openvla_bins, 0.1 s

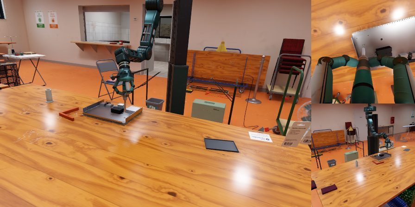R -174 -45 1116, -4 94 34, -38 -32 87, 24, tips 0 -21 135, 19 11 134, -16 9 134. Base. Camera 494, 5 -94 -34

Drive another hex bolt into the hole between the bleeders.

128 134 129 128 128 128 15 128 128 128 128 127 128 128 128 128 128 128 128
